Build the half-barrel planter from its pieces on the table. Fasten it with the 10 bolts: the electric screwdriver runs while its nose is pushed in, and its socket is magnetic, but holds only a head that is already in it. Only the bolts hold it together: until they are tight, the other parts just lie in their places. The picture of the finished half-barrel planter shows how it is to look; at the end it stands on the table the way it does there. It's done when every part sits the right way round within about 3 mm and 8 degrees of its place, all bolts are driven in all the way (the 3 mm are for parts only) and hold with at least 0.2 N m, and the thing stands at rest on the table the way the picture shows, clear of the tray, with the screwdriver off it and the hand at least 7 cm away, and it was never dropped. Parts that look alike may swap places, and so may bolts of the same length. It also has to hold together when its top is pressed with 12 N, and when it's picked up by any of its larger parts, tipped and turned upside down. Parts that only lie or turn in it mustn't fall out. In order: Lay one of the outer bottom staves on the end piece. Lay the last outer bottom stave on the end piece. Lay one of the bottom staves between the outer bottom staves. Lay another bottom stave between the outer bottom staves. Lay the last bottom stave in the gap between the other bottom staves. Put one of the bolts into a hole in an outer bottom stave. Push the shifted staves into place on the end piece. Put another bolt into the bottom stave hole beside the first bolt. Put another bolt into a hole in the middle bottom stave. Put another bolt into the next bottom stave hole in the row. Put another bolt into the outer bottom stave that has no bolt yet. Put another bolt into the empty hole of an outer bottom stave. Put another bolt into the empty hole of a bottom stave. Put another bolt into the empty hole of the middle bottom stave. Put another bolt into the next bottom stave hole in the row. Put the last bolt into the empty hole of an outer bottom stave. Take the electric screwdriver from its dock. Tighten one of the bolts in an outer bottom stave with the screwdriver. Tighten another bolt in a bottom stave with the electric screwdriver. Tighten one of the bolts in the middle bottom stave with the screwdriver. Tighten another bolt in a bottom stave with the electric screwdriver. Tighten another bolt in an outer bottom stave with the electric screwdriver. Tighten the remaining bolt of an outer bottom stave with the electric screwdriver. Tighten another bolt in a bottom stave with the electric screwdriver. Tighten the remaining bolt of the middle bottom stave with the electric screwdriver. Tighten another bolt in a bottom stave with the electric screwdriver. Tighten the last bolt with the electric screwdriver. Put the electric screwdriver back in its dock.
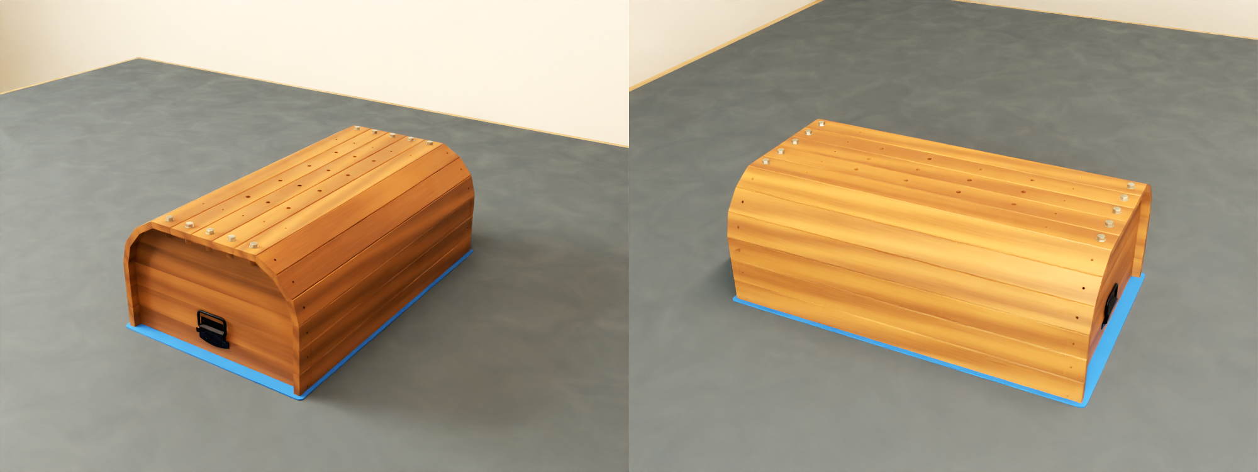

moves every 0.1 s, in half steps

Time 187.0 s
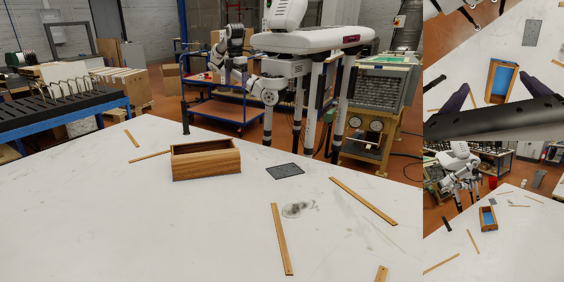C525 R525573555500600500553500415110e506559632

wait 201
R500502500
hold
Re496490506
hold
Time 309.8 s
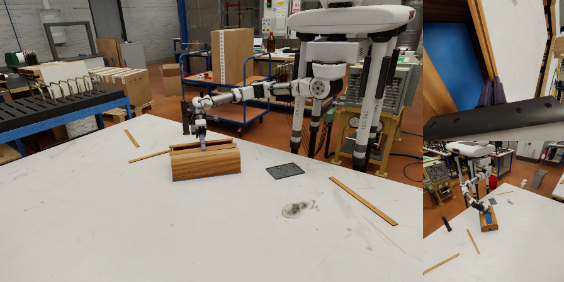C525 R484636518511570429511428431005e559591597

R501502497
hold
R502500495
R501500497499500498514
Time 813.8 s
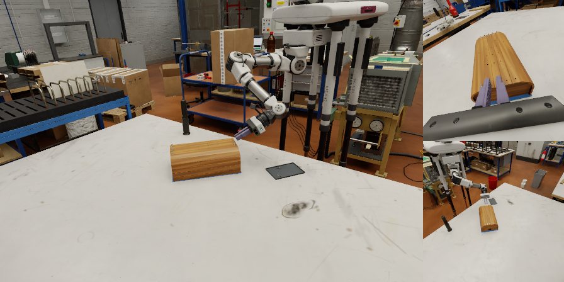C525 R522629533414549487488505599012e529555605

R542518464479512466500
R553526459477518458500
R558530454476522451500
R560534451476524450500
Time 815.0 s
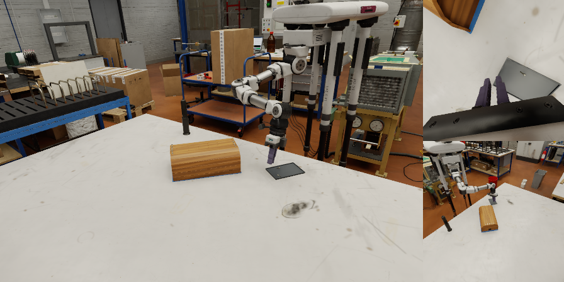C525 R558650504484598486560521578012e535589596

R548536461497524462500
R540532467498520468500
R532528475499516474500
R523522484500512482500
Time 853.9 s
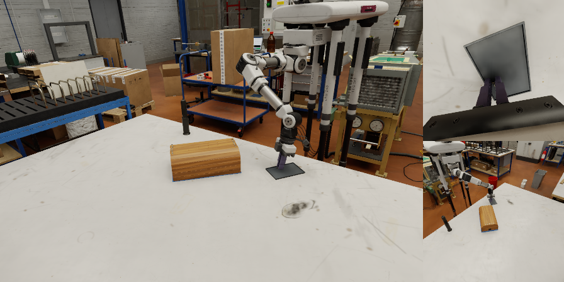C525 R571663516482598497517500402010e541555582

hold
hold
hold
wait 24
R500498500
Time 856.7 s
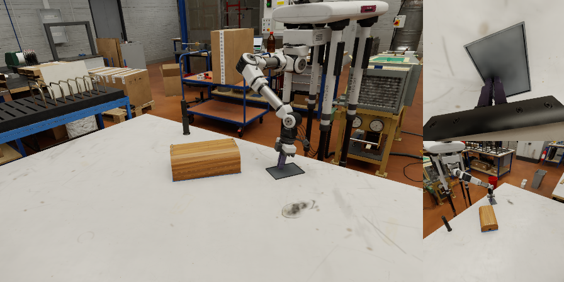C525 R571663516482598497517500402006e541555582

R500486500
R498472501499504503500
R493470503497512504500
R486474507494522505500
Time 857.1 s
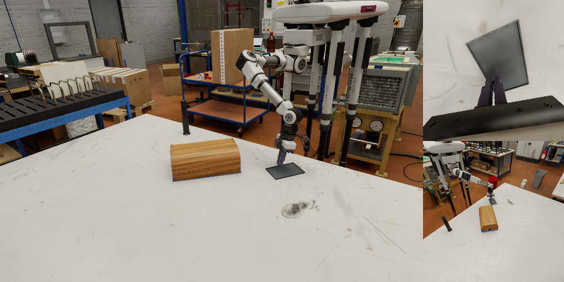C525 R570658516480598496512499401006e540552583

R478474510491534509500
R473472513487546511500
R468470516482552513500
R464472517480556514500
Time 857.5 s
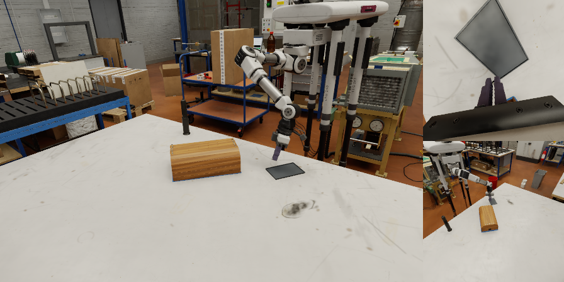C525 R564652519470595494480488403006e539547586

R465474519478556515500
R465474519477556513500
R466474521475556512500e491490522
R465476519473554513500e479514530
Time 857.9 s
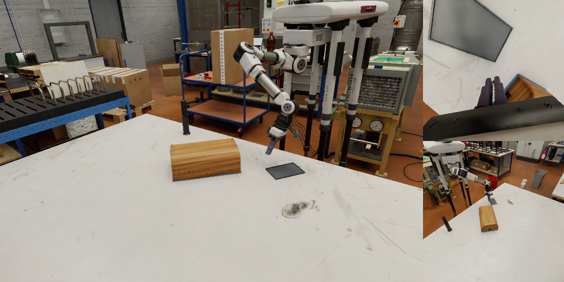C525 R556646523459591492446469422006e538543590

R465478519471554514500
R465478519469554513500
R466476521469552513500
R466476521468550511500
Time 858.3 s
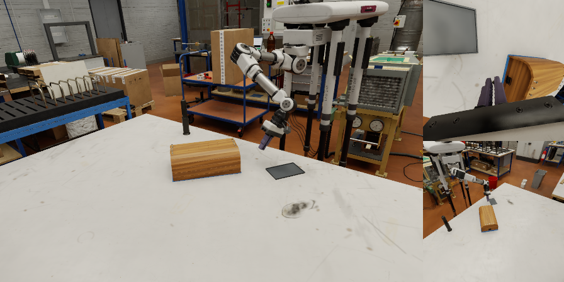C525 R549641527448585490426449455006e535544595

R465478519466550512500
R465480519463550511500
R467480518461548512500
R467480518461548512500
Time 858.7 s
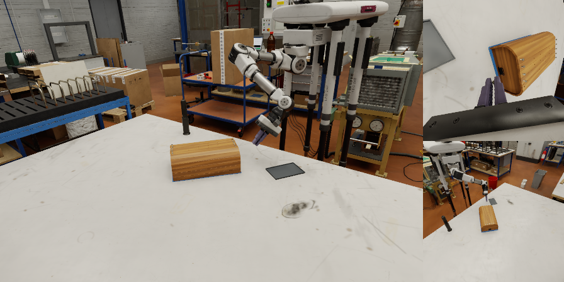C525 R542637531438577489422437498006e533545600

R465480519459546511500
R465480519459544511500
R465480519456544510500
R467480518454542511500
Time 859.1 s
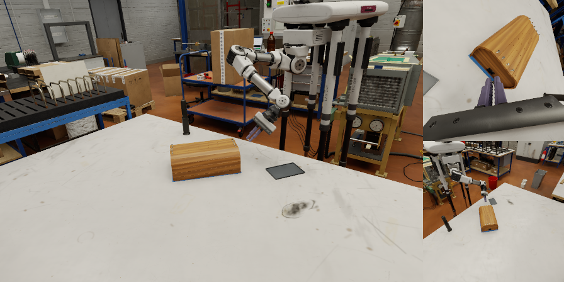C525 R534633535429569488433438541006e530547605

R467480518454540511500e491508522
R468480520454540511500
R465482519452538510500
R465484519452536510500
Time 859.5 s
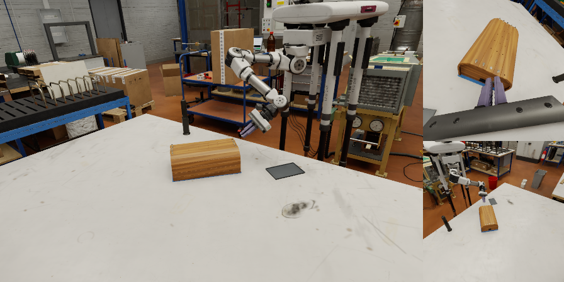C525 R527629540420559487453454576006e528550610

R465486519449536509500e493512521
R468486520449534509500e500490509
R471488518452530510500e503486505
R475492517458526509500
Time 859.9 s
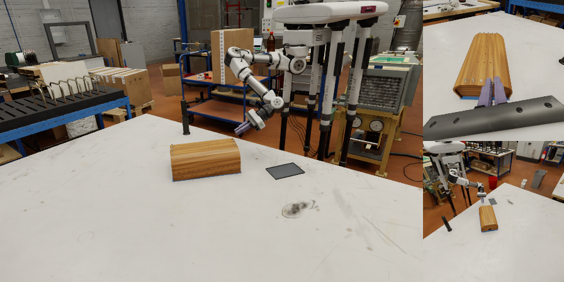C525 R521626544414549487475482595006e527550613

R477498513465520506500e498500505
R481502511473514504500e501488497
R483512506482510504500
R486522503490506503500
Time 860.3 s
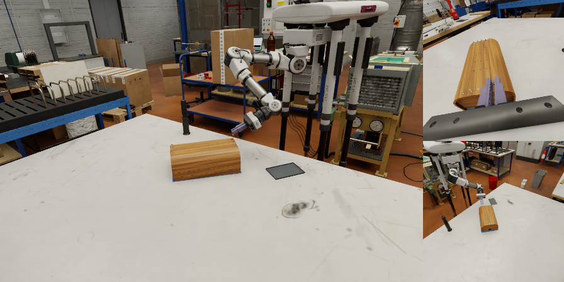C525 R517627546411544487485499599006e527550614

R488522499
R493516499
R497510499
hold
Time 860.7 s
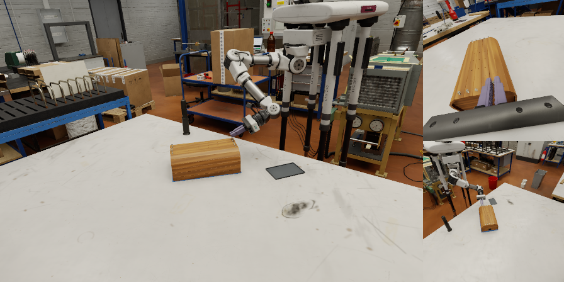C525 R516631546411543487486499599006e526553614

hold
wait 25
R500502500499500498500
R499502498500500496500
hold
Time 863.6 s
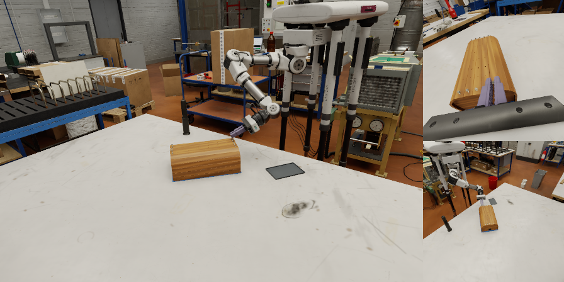C525 R516631545412545487486500599006e526553614

R498500501
hold
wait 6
R500502500
R500504500
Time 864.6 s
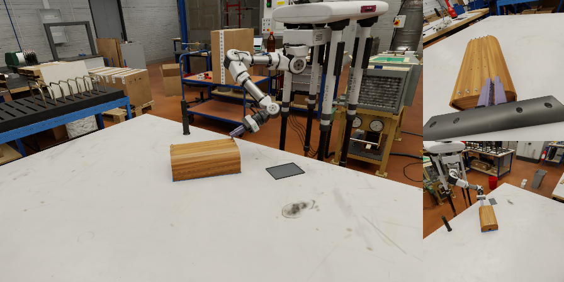C525 R516631546412545487486500599006e526553614

R500506500
R500506500
R500506500
hold
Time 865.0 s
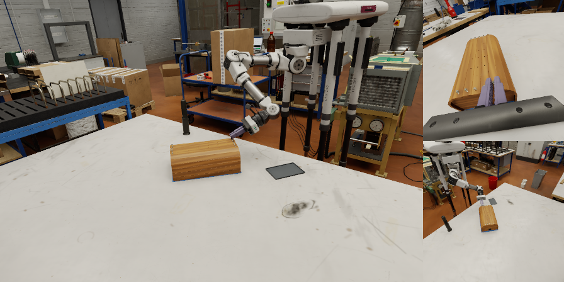C525 R516632546412545487486500599006e526554614

hold
hold
hold
hold
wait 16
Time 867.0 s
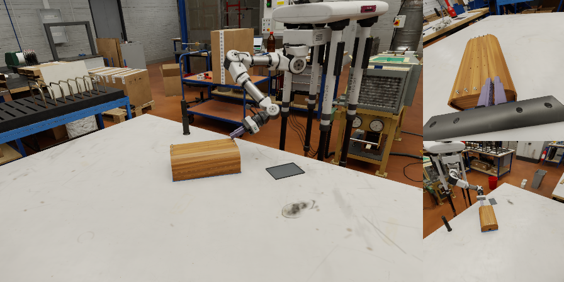C525 R516632546412545487486500599006e526554614

hold
hold
hold
hold
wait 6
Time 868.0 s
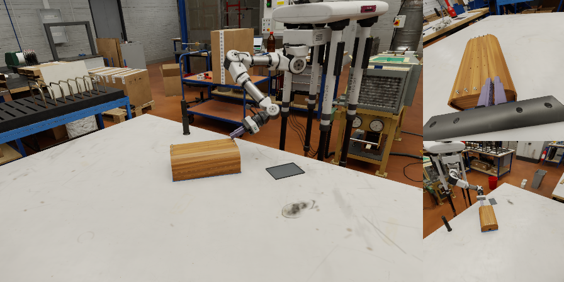C525 R516632546412545487486500599006e526554614

hold
hold
hold
hold
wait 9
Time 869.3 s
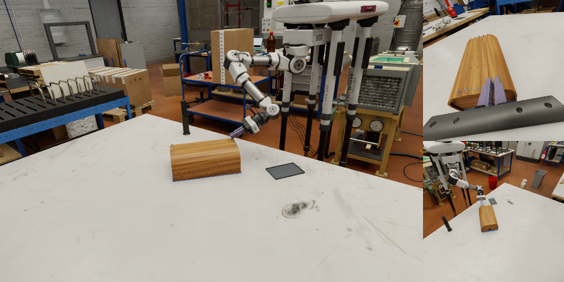C525 R516632546412545487486500599006e526554614

hold
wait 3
R500500500500500500515
R500500500500500500506
hold
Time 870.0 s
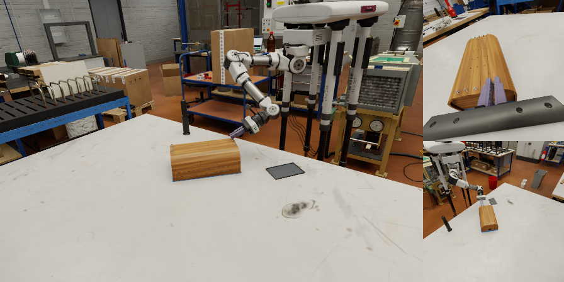C525 R516632546412545487486500599006e526554614

hold
hold
hold
R502496499
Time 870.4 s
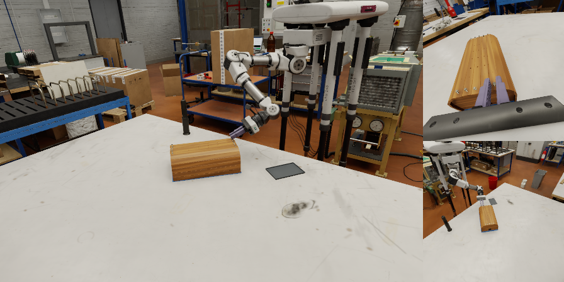C525 R516632546412545487486500599012e526554614

R507484501
R509474500e503478501
R507472501
R503474501
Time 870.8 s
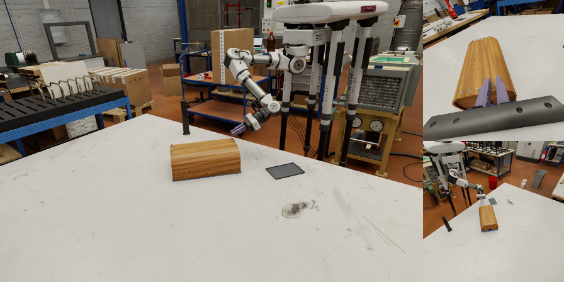C525 R517628546412545487485500599012e527551614

R501482502
R500488500
R500494500
R500496500
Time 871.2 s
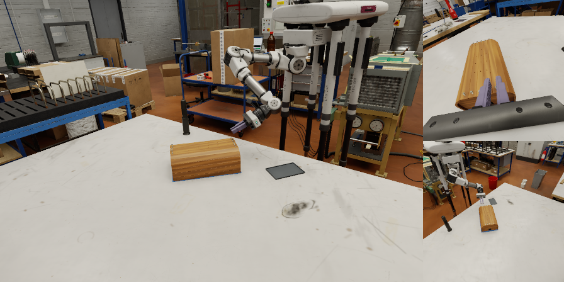C525 R517625546412545487486500599012e527549615

hold
hold
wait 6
B506502500
B518506500
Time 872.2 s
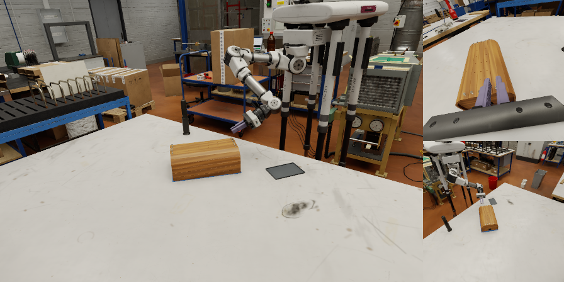C525 R517625545412545487486500599012e526549615

B534511500
R496506495 B547515500
B553517500
B552517500
